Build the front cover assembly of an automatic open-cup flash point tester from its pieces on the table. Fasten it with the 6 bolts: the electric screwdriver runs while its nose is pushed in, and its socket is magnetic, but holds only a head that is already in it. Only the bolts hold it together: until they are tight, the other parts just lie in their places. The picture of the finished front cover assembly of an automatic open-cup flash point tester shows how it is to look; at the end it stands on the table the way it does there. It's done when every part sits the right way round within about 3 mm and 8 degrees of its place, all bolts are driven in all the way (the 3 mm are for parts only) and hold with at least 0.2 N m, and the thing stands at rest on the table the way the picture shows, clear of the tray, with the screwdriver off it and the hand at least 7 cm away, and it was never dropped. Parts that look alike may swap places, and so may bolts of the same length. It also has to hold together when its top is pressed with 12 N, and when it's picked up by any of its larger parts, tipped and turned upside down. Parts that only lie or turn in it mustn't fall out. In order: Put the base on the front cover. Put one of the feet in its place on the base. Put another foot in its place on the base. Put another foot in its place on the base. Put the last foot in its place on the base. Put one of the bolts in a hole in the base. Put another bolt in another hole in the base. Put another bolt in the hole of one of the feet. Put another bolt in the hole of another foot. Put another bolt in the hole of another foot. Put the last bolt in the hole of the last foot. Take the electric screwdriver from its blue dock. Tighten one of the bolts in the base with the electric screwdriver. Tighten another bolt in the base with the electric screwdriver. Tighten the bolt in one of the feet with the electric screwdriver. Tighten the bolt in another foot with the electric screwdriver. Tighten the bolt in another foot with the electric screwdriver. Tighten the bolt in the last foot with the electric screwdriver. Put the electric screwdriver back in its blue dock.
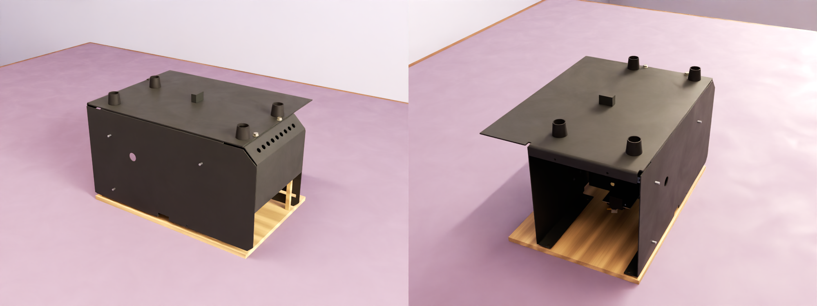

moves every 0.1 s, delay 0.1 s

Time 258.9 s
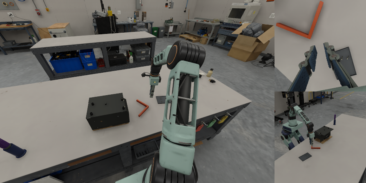C540 R533644410497600497509503600022e538535333

R543525521501519498500
R541523518502518498500
R536521515502515498500
R526520511501511499500
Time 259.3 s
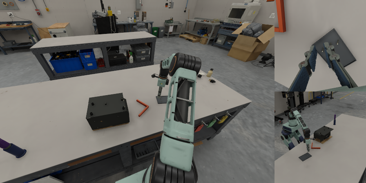C540 R554656419499600499539502592022e545550341

R517519507501508499500
R507515503
R501509501
R500505501
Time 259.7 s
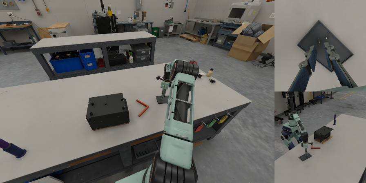C540 R560662421499600499548501588022e547555343

hold
hold
hold
hold
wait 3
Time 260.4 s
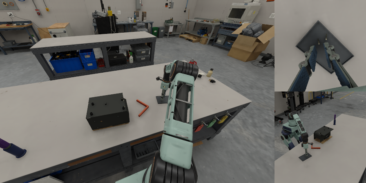C540 R560664422500600500548500588022e547556343

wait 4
R500501500500501500489
R499503500500502500500
R499505500500503500500
R499505500500504500500
R499505500
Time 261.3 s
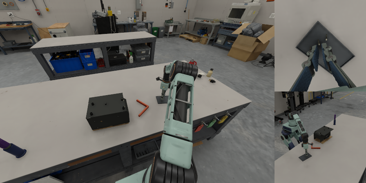C540 R560665422500600500551501586011e546556344

R499505500500501500500
R499505500
R499504500
hold
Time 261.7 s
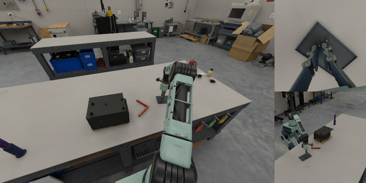C540 R559667421499600500552501585011e546557344

R500500500
hold
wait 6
R500500500500500500494
R500500500500500500494
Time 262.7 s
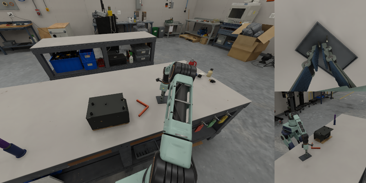C540 R559667422499600500552501585011e546557344

R500500500500500500493
hold
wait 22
R499496500
R499490500
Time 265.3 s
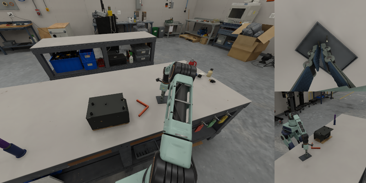C540 R559667422499600500552501585006e546557344

R493482496500498500500
R482476489500494500500
R470473483500491500500
R462474478499488500500
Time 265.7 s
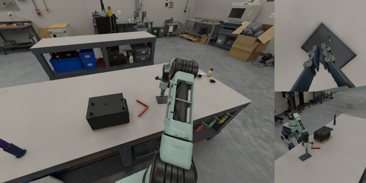C540 R556660419499600500549500587006e545551341

R460477476499487500500
R459476474499486500500
R459474474499486500500
R459474476499486500500
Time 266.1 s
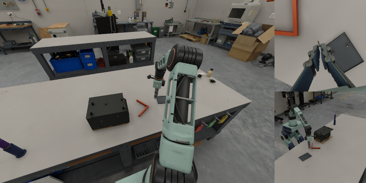C540 R538649410500600501531500595006e538535333

R459475477499486501500
R459476475499486501500
R458476474499487500500
R457476475499487500500
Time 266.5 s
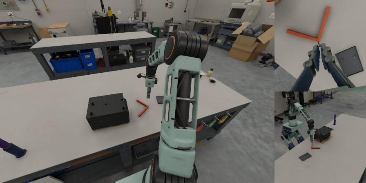C540 R521638399500600500511500599006e531525323

R458476477499486500500
R460477477499486501500
R458477476499486501500
R456479475499486500500
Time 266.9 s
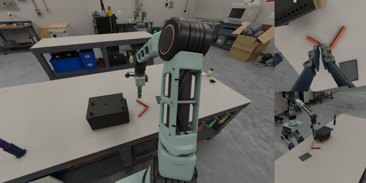C540 R502628389500600500490500599006e525517314

R456485476499486500500
R457493476499486500500
R466504479499489500500
R477515485500492501500
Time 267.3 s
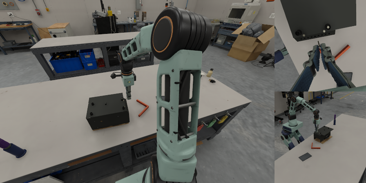C540 R483621379501600499469501595006e519514308

R487519492500496501500
R495517498
R499511500
hold
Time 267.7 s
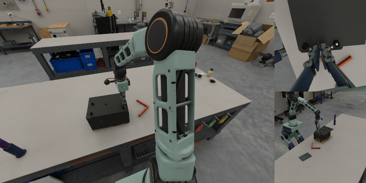C540 R476629375500600499462501593006e517515311

hold
hold
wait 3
R500501500
R499502501
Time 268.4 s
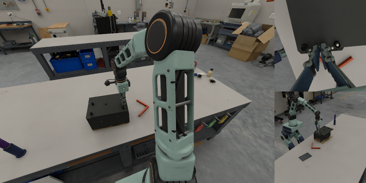C540 R476629375500600499462501593006e517515311

R499502501
R500502500
R500503500
R500503500
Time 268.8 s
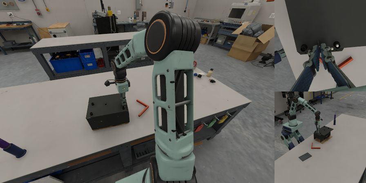C540 R476630375500600499462501593006e517515311

R500502500500499500500
R500500500500500500500
hold
hold
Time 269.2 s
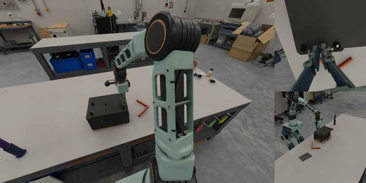C540 R476630375500600499462501593006e517515311

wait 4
R500500500500500500514
R500500500500499500509
hold
hold
